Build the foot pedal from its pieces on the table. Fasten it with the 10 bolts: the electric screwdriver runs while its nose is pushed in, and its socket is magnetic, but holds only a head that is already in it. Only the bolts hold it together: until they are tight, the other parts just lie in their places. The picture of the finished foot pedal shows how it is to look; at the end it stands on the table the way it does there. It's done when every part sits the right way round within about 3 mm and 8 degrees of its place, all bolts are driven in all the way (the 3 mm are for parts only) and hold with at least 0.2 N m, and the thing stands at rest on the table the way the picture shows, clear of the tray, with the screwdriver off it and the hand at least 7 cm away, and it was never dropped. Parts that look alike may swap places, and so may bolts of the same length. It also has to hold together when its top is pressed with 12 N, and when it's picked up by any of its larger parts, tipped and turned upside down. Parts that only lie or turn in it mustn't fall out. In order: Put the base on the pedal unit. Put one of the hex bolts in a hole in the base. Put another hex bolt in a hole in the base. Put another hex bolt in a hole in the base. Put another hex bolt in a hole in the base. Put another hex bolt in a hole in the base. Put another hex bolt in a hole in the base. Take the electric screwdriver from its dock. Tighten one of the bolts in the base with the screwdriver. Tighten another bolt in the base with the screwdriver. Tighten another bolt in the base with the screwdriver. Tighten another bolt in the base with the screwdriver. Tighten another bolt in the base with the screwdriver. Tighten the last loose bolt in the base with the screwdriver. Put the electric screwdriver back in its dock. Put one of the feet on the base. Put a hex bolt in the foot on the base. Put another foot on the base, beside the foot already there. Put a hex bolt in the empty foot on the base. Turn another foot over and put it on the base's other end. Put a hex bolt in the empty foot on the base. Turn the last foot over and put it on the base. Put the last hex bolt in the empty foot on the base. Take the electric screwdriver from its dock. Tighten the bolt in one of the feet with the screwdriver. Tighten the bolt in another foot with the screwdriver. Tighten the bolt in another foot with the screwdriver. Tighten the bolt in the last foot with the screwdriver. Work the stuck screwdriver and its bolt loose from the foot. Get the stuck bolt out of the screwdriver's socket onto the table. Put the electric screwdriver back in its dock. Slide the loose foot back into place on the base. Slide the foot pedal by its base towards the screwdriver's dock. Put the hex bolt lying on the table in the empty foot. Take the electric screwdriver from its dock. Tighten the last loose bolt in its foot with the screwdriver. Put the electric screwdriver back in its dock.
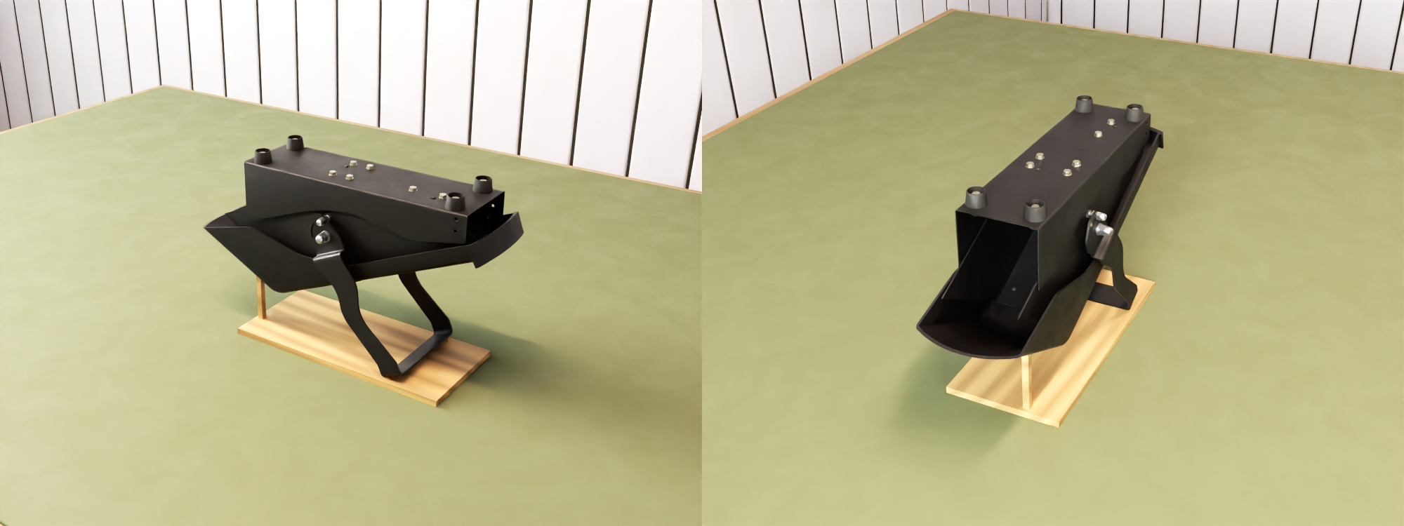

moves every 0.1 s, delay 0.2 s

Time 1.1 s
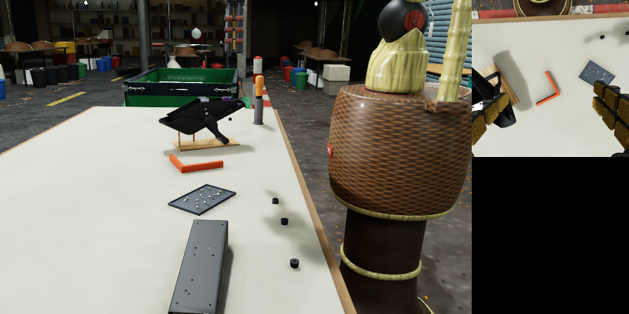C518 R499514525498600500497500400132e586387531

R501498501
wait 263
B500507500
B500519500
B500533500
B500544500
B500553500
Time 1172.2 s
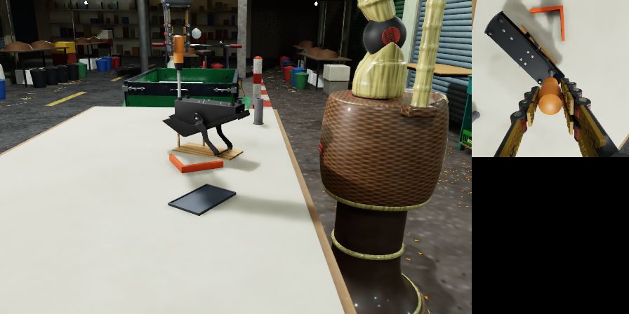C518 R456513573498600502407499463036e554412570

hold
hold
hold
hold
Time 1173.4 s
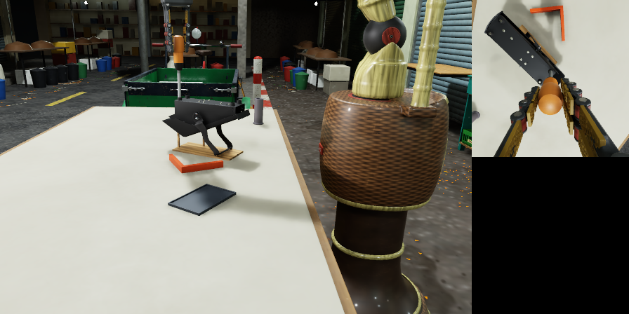C518 R456513573498600502407499463036e554412570

hold
hold
hold
hold
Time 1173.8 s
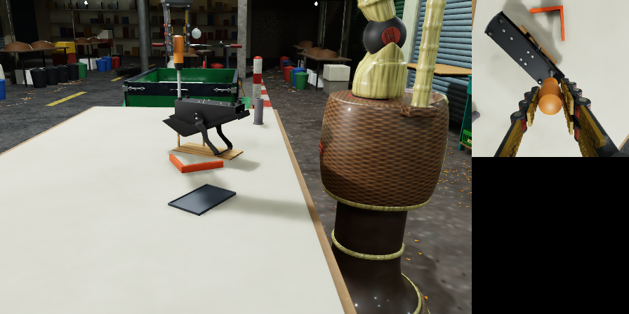C518 R456513573498600502407499463036e554412570

hold
hold
hold
hold
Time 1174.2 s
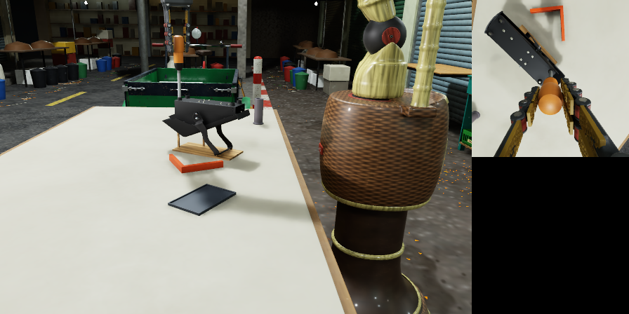C518 R456513573498600502407499463036e554412570

hold
hold
hold
R505513501
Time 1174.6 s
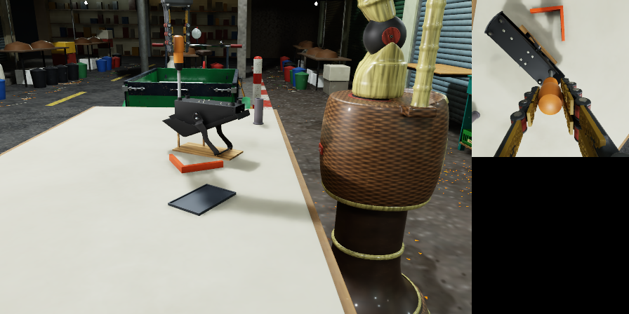C518 R456513573498600502407499463036e554412570

R506513500
hold
R507513500
hold
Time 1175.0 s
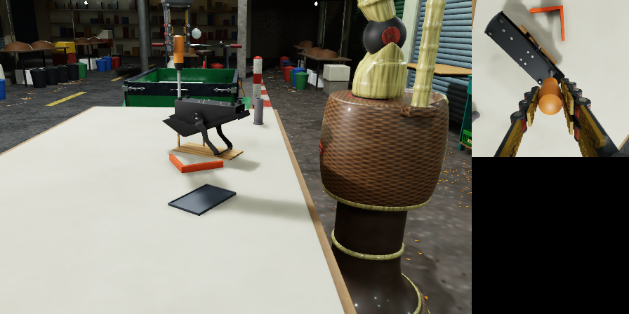C518 R456513573498600503407499463036e554412570

hold
hold
hold
hold
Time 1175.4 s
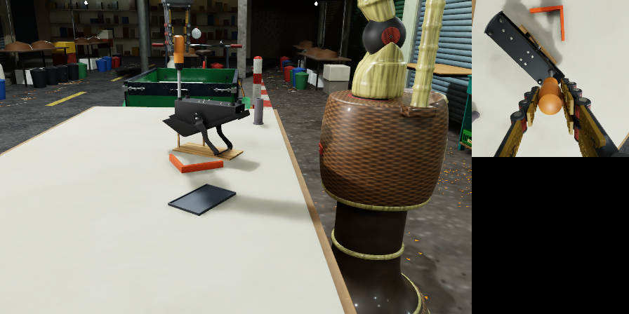C518 R456513573497600503407498463036e555411570

hold
hold
hold
hold
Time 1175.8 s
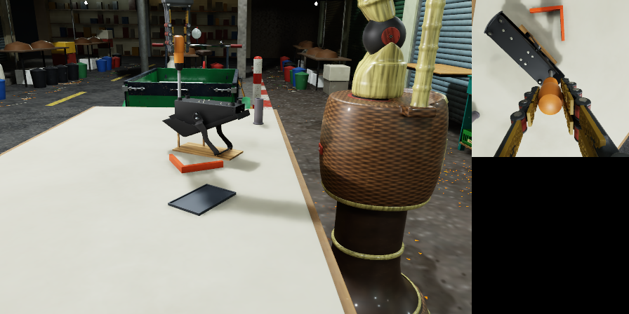C518 R456513573497600503407498463036e555411570

hold
hold
hold
hold
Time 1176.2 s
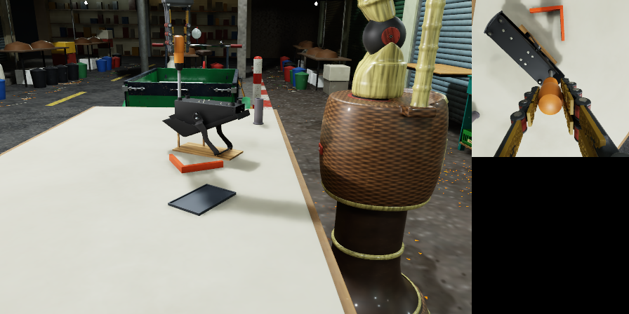C518 R456513573497600503407498463036e555411570

hold
hold
hold
hold
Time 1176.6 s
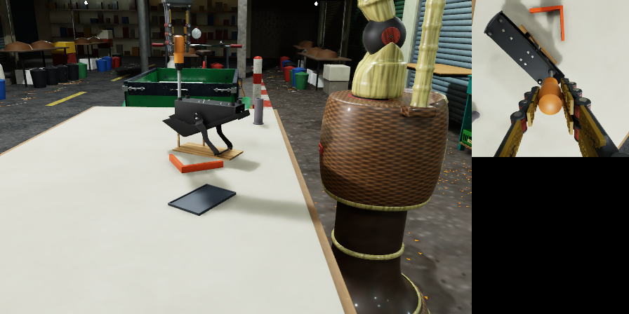C518 R456513573497600503407498463036e555411570

hold
hold
R506514500500500498500
hold
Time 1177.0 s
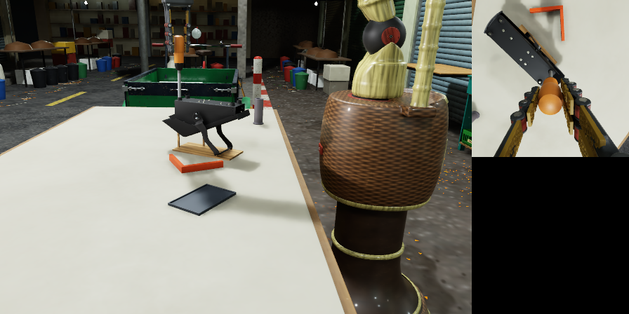C518 R456513573497600503407498463036e555411570

R507514500500500499500
hold
hold
hold
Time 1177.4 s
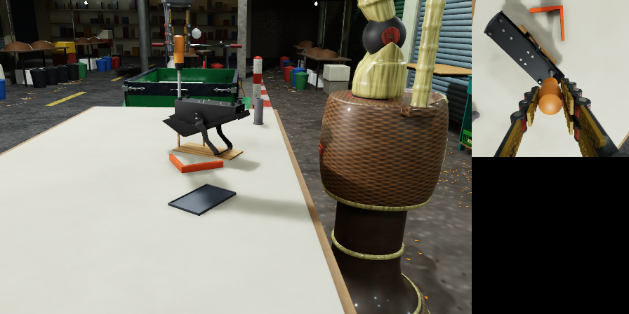C518 R456513573497600503407498463036e555411570

hold
hold
hold
hold
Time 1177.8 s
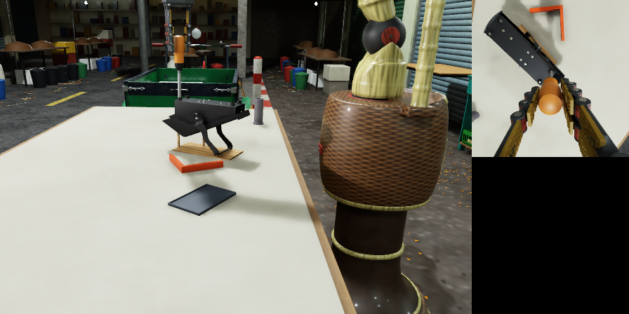C518 R456513573497600503407498463036e556411570

hold
hold
hold
hold
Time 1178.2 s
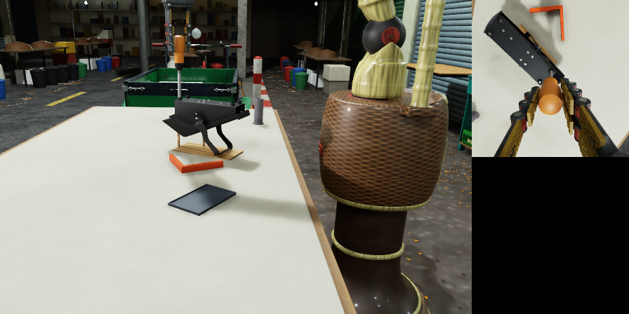C518 R456513573497600503407498463036e556411570

hold
hold
hold
hold
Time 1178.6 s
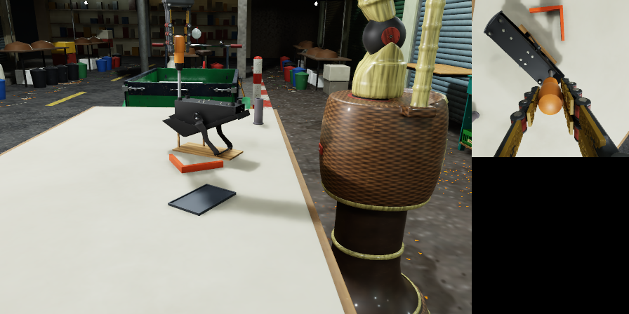C518 R456513573497600503407498463036e556411570

hold
hold
hold
R507515500
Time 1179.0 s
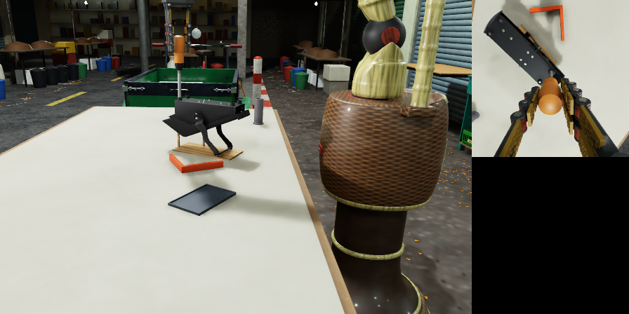C518 R456513573497600503407498463036e556411570

R507515500500500499500
R507515499
hold
hold
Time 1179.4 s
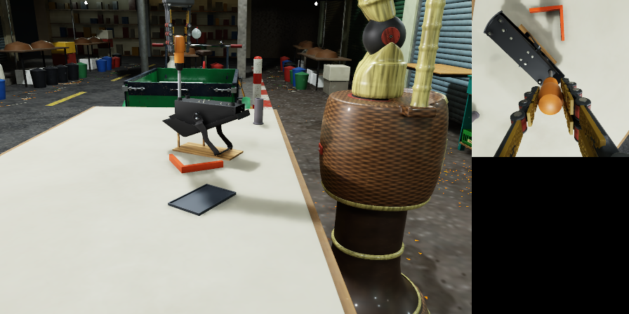C518 R457513573496600503407498463036e556411570

hold
hold
hold
hold
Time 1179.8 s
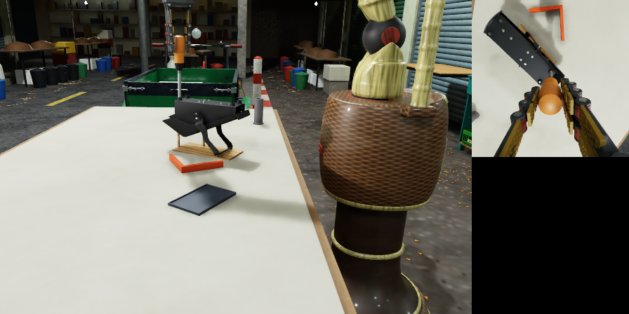C518 R457513573496600503407498463036e556411570

hold
hold
hold
hold
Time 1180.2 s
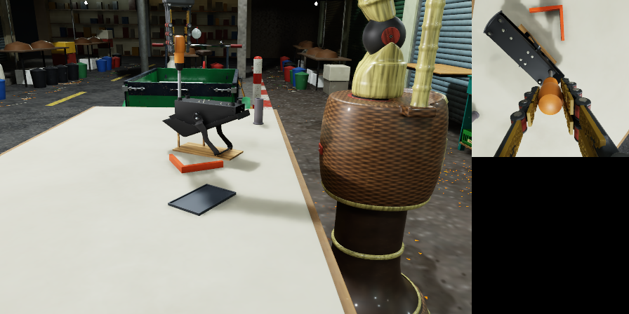C518 R457513573496600503407498463036e556411570

hold
hold
hold
R507515499
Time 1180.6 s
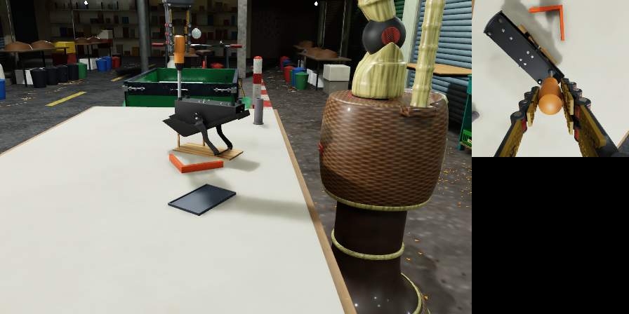C518 R457513573496600503407498463036e556411570

hold
hold
hold
hold
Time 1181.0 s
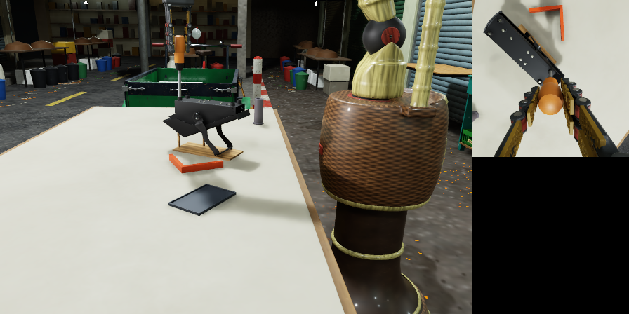C518 R457513573496600503407498463036e556410570

R507515499500500499500
R508515499
R508516498
hold
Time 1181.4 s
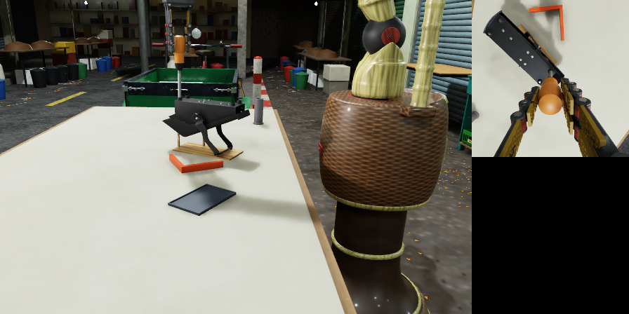C518 R457513573496600503407497463036e556410570

R508516498500500499500
hold
hold
hold
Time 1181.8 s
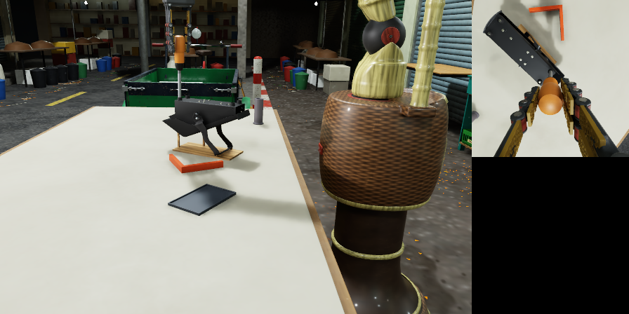C518 R457513573496600503407497463036e557410570

hold
hold
hold
R508516499500500499500
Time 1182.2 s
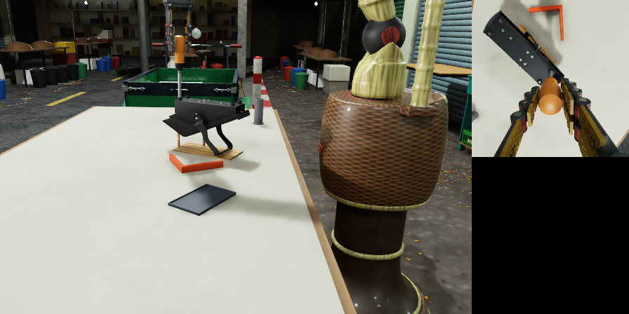C518 R457513572496600503407497463036e557410570

hold
hold
hold
hold
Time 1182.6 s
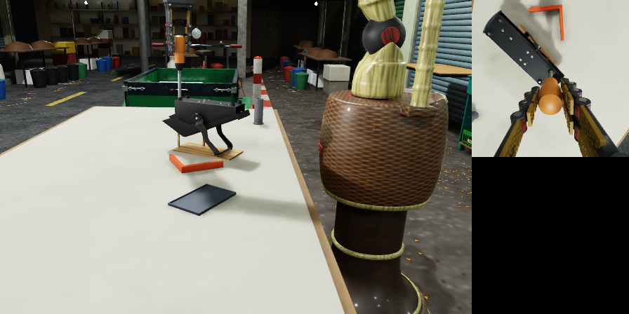C518 R457513572496600503407497463036e557410570

hold
hold
hold
hold
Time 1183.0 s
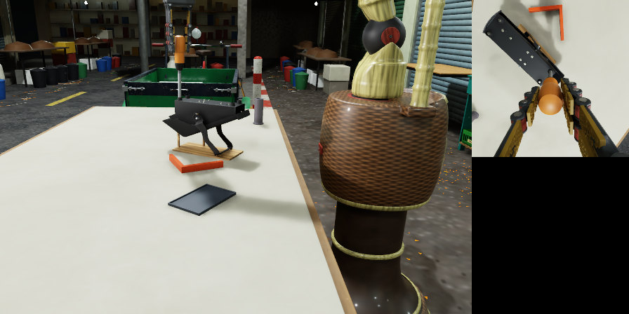C518 R457513572495600503407497463036e557410570

hold
hold
hold
hold
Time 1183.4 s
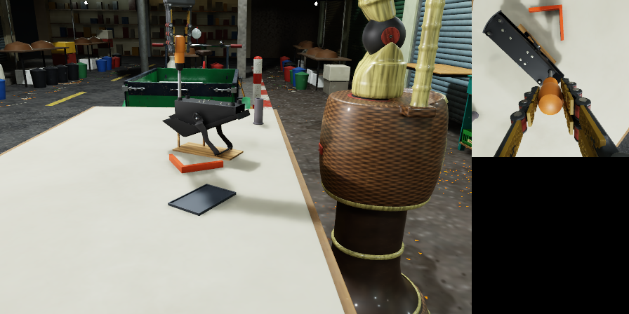C518 R457513572495600503407497463036e557410570

hold
hold
hold
R508515498
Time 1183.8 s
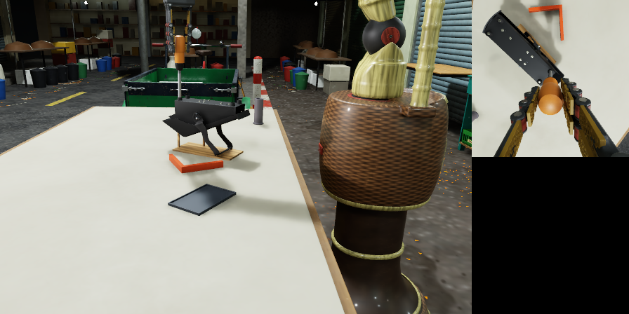C518 R457513572495600503407497463036e557410570

hold
R509515498501500499500
hold
hold
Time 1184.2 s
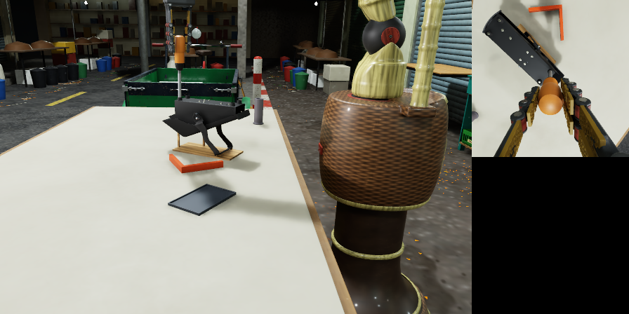C518 R457513572495600503407497463036e557410570

hold
hold
hold
hold
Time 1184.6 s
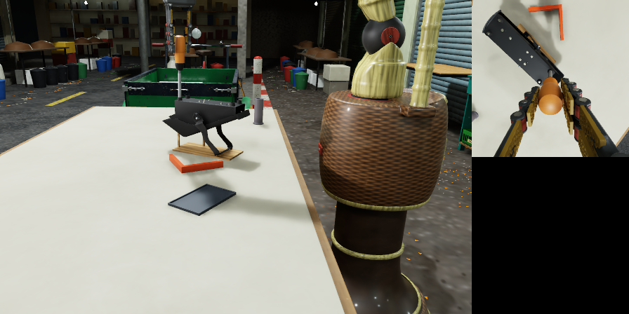C518 R457513572495600503407496463036e558410569

hold
R509515499
hold
hold
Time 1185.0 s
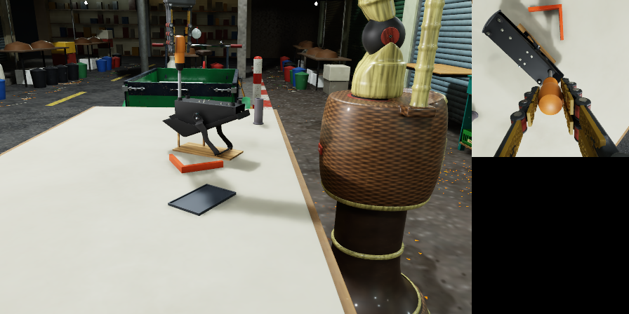C518 R457513572495600503407496463036e558410569

hold
hold
hold
hold
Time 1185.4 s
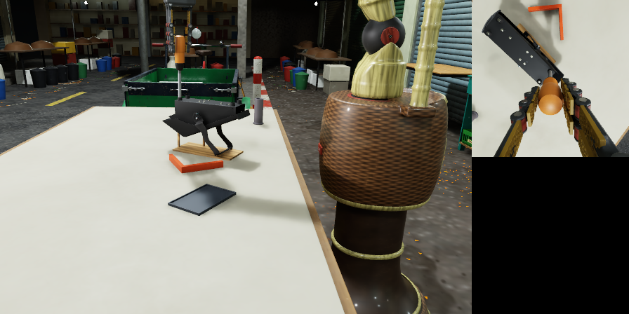C518 R457513572495600503407496463036e558409569

hold
hold
hold
hold
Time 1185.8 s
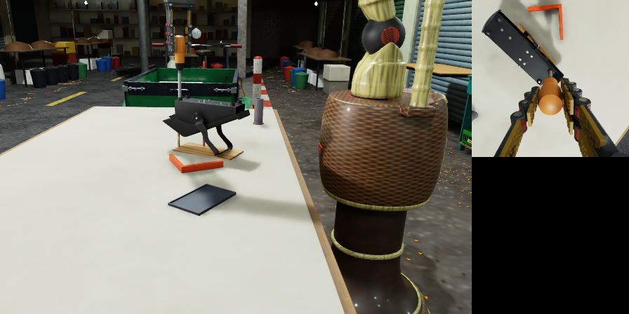C518 R457513572494600503407496463036e558409569

hold
hold
hold
hold
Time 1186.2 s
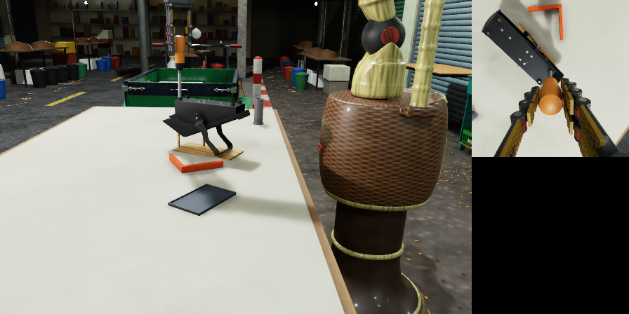C518 R457513572494600503407496463036e558409569

hold
hold
R509515499500500498500
hold
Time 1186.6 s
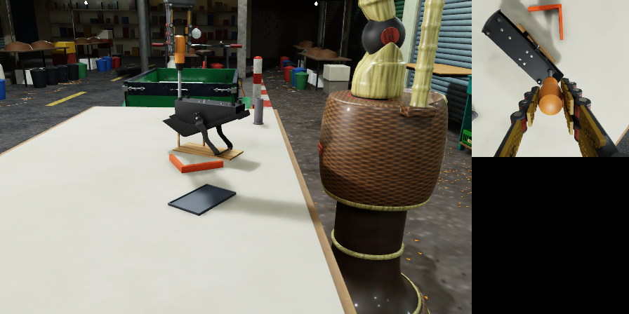C518 R457513572494600504407496463036e558409569

hold
hold
hold
hold
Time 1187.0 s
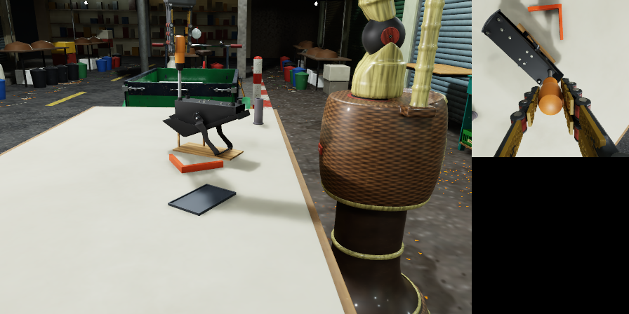C518 R457513572494600503407496463036e558409569

hold
hold
hold
hold
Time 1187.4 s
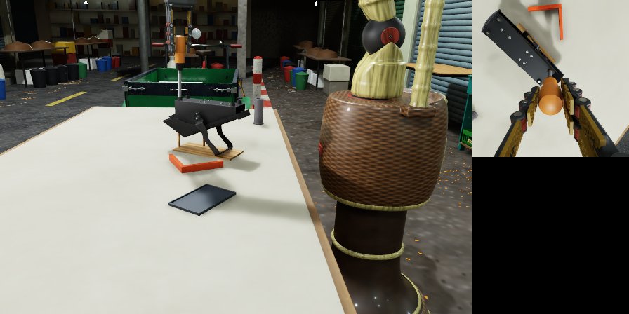C518 R457513572494600503407496463036e558409569

hold
hold
hold
hold
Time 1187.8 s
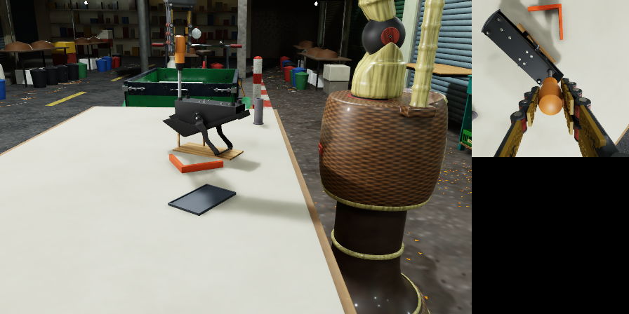C518 R457513572494600504407496463036e558409569

hold
hold
hold
hold
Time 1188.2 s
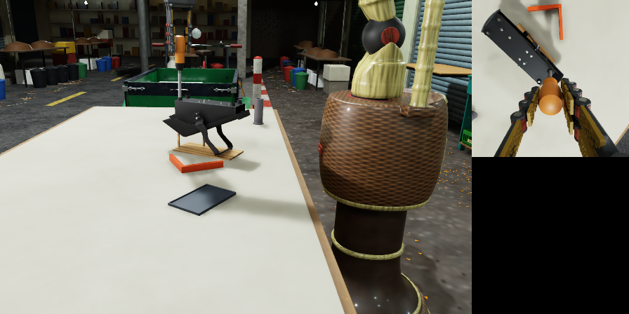C518 R457513572494600503407496463036e558409569

hold
hold
hold
hold
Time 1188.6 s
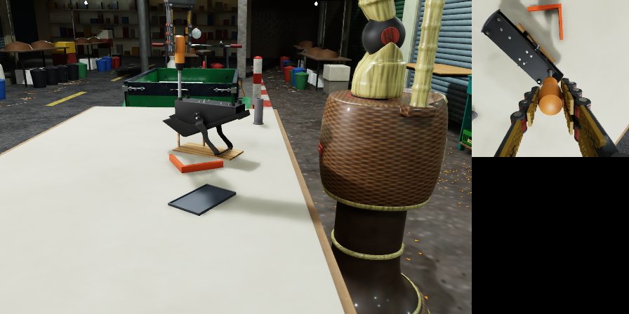C518 R457513572494600504407496463036e558409569

hold
hold
hold
hold
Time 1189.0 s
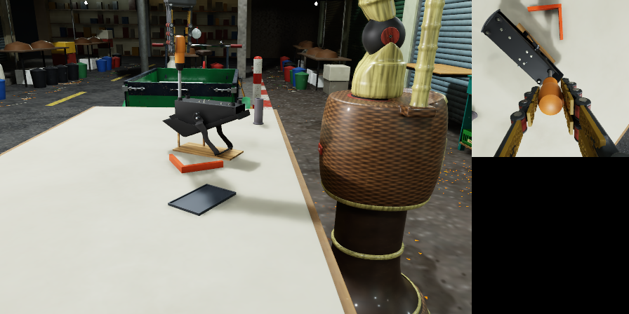C518 R457513572494600503407496463036e558409569

hold
hold
hold
hold
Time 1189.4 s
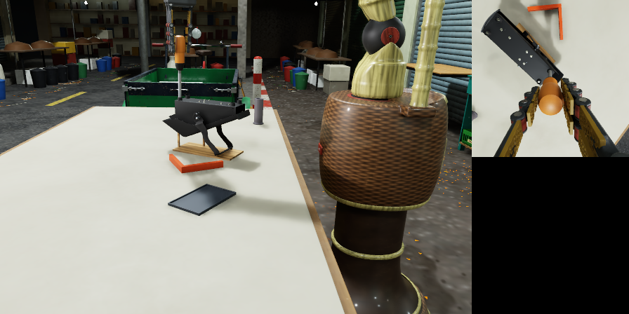C518 R457513572494600503407496463036e558409569

hold
hold
hold
hold
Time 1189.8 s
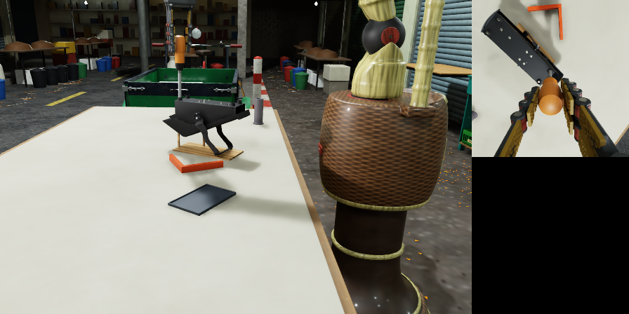C518 R457513572494600503407496463036e558409569

hold
hold
hold
hold
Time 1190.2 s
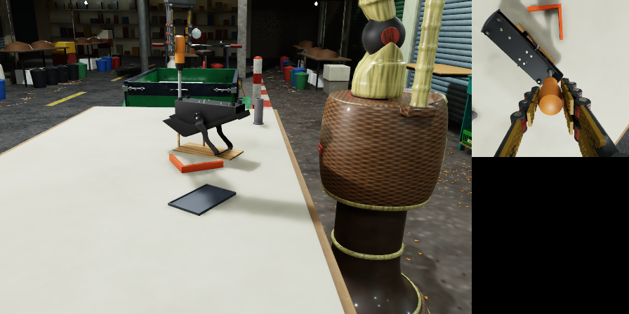C518 R457513572494600503407495463036e558409569

hold
hold
hold
hold
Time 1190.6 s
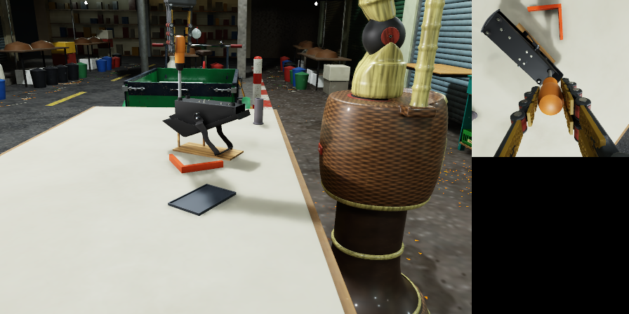C518 R457513572494600503407495463036e558409569

hold
hold
hold
hold
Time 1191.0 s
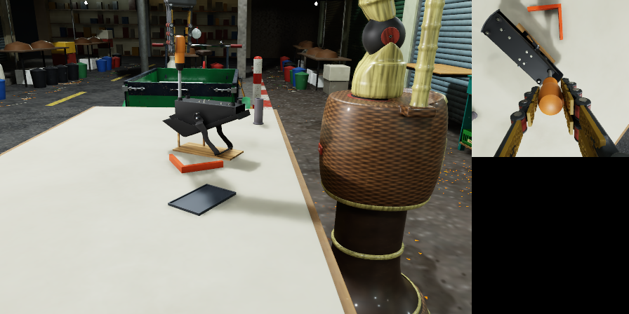C518 R457513572494600503407495463036e558409569

hold
hold
hold
hold
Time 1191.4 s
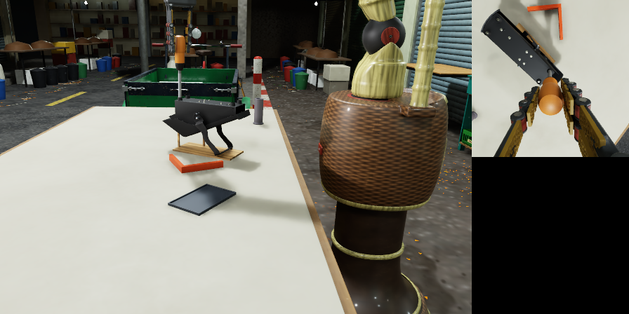C518 R457513572494600503407495463036e558409569

hold
hold
hold
hold
